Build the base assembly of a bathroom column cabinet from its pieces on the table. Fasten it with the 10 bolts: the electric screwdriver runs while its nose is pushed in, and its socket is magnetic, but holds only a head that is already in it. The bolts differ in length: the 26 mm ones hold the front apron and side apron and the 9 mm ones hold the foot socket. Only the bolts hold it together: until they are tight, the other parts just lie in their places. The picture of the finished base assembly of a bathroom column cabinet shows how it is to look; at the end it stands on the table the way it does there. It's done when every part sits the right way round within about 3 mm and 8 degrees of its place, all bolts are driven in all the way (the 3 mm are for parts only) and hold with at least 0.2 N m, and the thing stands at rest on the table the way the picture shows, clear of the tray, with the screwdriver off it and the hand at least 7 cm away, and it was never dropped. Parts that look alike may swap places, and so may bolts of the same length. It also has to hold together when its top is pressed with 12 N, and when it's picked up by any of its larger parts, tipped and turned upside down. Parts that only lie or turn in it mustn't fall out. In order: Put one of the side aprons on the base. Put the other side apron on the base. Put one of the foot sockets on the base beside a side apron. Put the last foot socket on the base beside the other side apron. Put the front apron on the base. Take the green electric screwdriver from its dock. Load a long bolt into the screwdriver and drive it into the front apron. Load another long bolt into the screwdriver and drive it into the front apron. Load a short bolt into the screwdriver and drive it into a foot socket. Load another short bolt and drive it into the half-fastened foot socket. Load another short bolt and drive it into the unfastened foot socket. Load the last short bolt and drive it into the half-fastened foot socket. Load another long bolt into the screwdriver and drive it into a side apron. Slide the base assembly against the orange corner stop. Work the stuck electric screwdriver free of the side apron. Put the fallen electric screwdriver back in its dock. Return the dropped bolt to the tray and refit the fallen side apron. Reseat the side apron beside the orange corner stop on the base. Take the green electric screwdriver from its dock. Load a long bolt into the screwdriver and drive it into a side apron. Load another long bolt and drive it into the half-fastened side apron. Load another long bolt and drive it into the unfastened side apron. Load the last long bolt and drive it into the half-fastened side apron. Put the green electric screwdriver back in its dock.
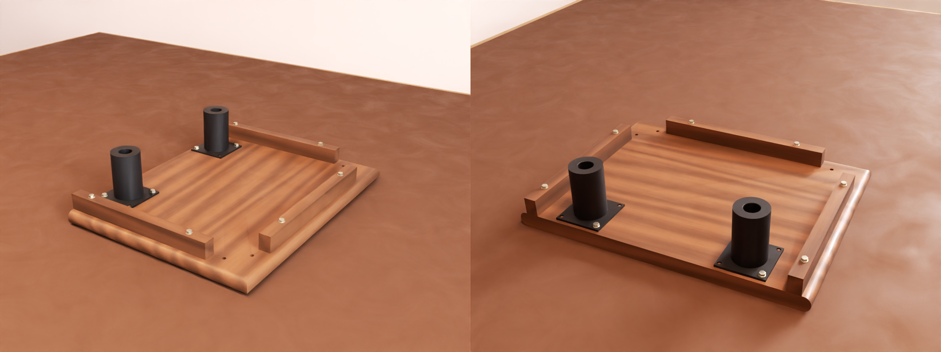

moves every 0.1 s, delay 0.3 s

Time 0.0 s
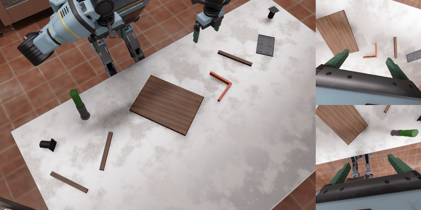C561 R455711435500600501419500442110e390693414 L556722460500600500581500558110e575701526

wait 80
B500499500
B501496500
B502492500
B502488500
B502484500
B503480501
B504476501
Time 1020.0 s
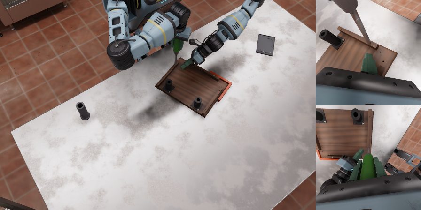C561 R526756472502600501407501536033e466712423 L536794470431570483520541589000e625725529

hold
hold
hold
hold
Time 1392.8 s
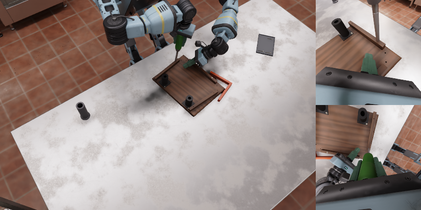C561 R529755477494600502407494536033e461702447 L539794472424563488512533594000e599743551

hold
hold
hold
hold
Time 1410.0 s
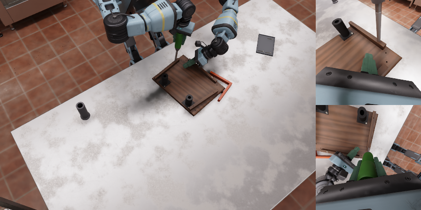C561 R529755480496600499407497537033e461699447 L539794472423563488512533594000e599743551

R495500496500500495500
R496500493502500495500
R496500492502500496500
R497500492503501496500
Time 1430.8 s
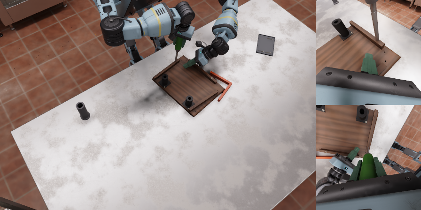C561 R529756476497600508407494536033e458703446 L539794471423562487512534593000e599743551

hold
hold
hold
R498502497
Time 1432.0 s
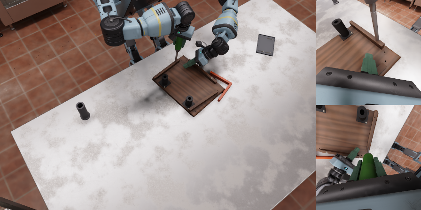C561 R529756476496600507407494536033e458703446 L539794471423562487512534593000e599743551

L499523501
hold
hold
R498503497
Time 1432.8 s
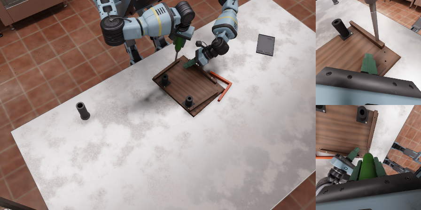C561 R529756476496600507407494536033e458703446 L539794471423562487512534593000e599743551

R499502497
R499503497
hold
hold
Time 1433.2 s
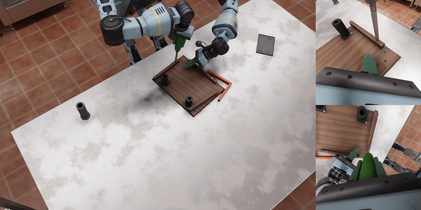C561 R529756476497600506407494536033e458703446 L539794471423562487512534593000e599743551

hold
R498502498
hold
hold
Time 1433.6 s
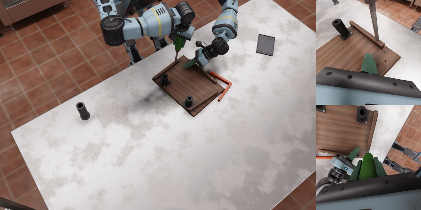C561 R529756476496600507407494536033e458703446 L539794471423562487512534593000e599743551

hold
hold
R498500497
R498497497
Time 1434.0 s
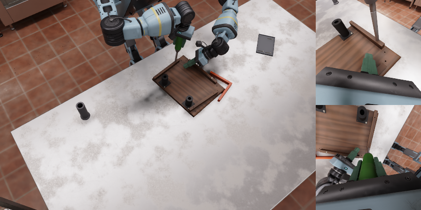C561 R529756476496600507407494536033e458703446 L539794471423562487512534593000e599743551

R498494497
R498491497
R499488497
R499486498
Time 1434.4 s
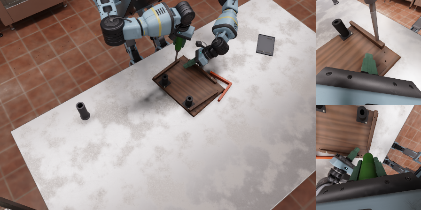C561 R529756476496600507407494536033e458703446 L539794471423562488512534593000e599743551

R499483498e503487503
R500481497 Le496504498
Re504489503
R502483499 Le498507499
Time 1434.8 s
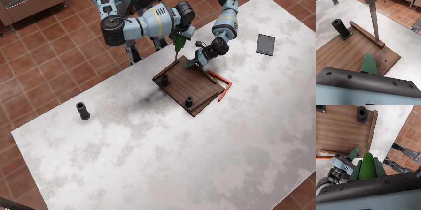C561 R528755476496600506407494536033e458702446 L539794471422562487512534593000e598743551

Re503490502
hold
hold
L502524505
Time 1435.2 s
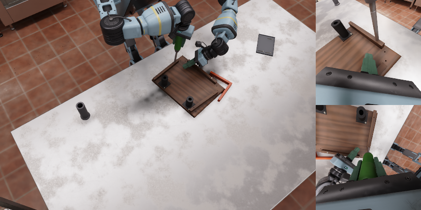C561 R528755475494600506407493537033e458702446 L538794470422561487511534593000e598744550

hold
R501485499501500502500
R501486498
R500488499
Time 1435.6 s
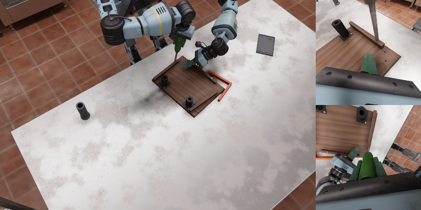C561 R528754475495600506407493536033e458701446 L538794470422562487511534593000e598743551

R501487499
hold
R500488499
hold
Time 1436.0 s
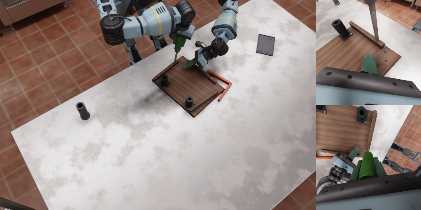C561 R528754475495600507407493536033e458701446 L538794470422561487511534593000e598743551

hold
hold
hold
hold
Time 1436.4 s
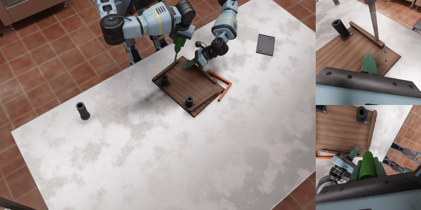C561 R528753475496600507407493536033e458701446 L538794470422562487511534593000e598743551

R500491499
hold
R500491498
hold
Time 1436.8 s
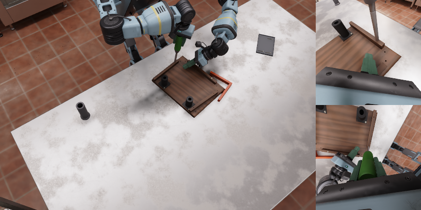C561 R528753475496600507407493536033e458701446 L538794470422561486511535593000e598743551

hold
hold
hold
hold
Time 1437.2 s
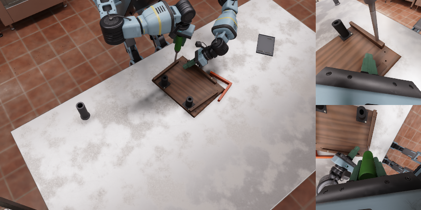C561 R529752475496600508407493536033e458701446 L538794470422561486511535593000e598743551

R500494498
R500493498
hold
hold
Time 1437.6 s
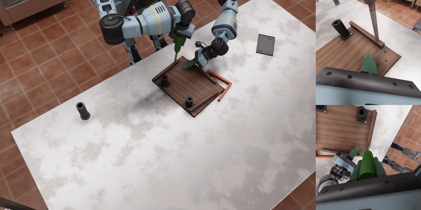C561 R529752475496600508407493536033e458701446 L538794470422561486511535593000e598743551

hold
hold
R499495498
R500495498
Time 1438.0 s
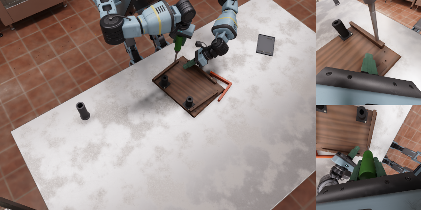C561 R529752475496600508407493536033e458700446 L538794470422561486511535593000e598743551

hold
hold
R499495498
hold
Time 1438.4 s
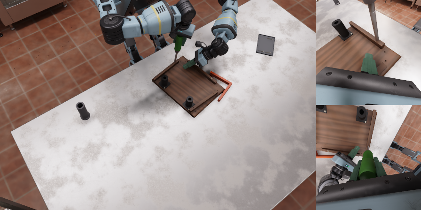C561 R529752475496600508407493536033e458700446 L538794470422562486511535593000e598743551

hold
hold
hold
hold
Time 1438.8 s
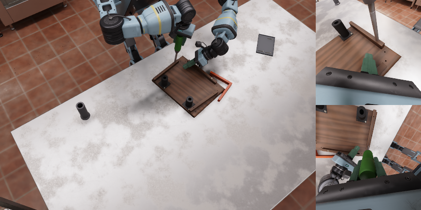C561 R529751475496600508407493536033e458700446 L538794470422562486511535593000e598743551

hold
hold
hold
hold
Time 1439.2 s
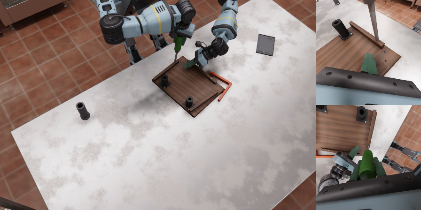C561 R529751475496600508407493536033e458700447 L538794470422562486511535593000e598743551

hold
hold
hold
hold
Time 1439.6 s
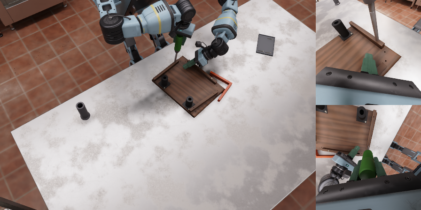C561 R529751475496600508407493536033e458700446 L538794470422562486511535593000e598743551

hold
hold
hold
hold
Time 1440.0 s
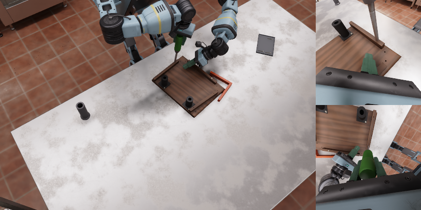C561 R529751475496600508407493536033e458700447 L538794470422562486511535593000e598743551

R500499498
R500499498
R499500499
R499503499
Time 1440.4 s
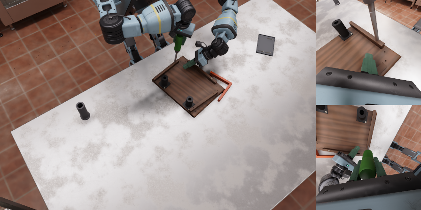C561 R529751475496600508407493536033e458700447 L538794470422562486511535593000e598743551

R499505499
R498508499
R498510499
R499511498
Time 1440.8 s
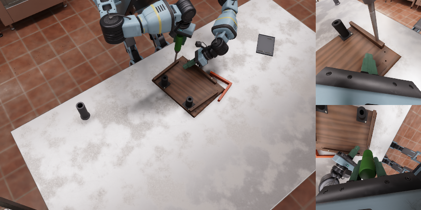C561 R529751475496600508407493536033e458700447 L538794470422562486511535593000e598743551

hold
R498509499
hold
hold
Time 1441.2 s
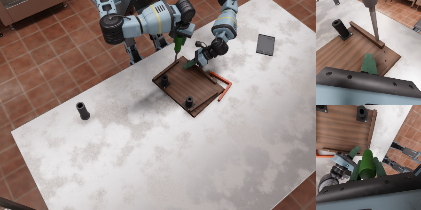C561 R529752475497600508407495536033e457701446 L538794470423562486511535593000e598743551

hold
R501509499
hold
hold
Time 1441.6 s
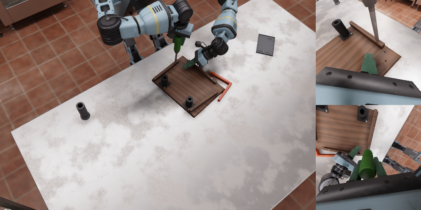C561 R528752475499600507407497536033e456701446 L538794470423562486511535593000e598743551

L501522505
L501521505
L501520505
hold
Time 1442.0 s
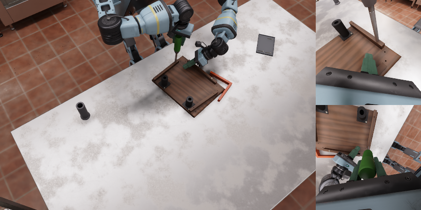C561 R528752475499600507407496537033e457701446 L538794470423562486511535593000e598743551

hold
hold
hold
hold
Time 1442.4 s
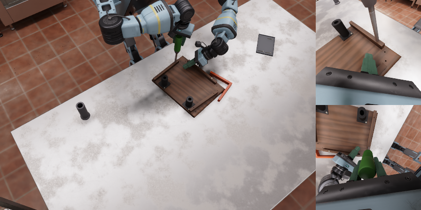C561 R528752475497600506407495537033e458701446 L538794470423562486511535593000e598743551

hold
hold
hold
hold
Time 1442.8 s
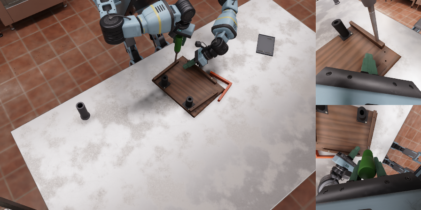C561 R529752475496600506407494536032e458701446 L538794470423562486511535593000e598743551

hold
hold
hold
hold
